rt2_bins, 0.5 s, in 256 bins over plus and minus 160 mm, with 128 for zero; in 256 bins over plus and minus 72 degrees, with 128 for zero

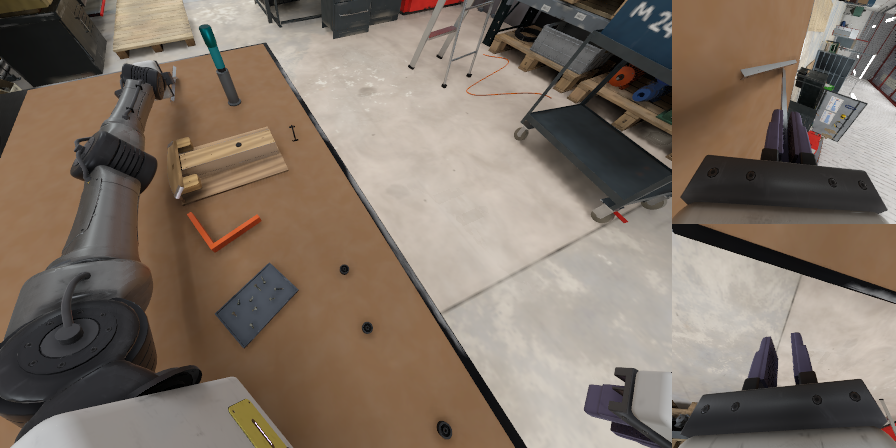R 390 -270 131, 0 0 -100, 0 100 0, 20. L 443 987 94, 44 80 -40, 19 36 91, 7. Base. Head 40 60. Camera 211 43 501, 38 32 -87, 64 -77 0

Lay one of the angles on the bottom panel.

0 128 128 128 128 128 128 201 88 144 135 125 129 134 255 128 128 128 128 128
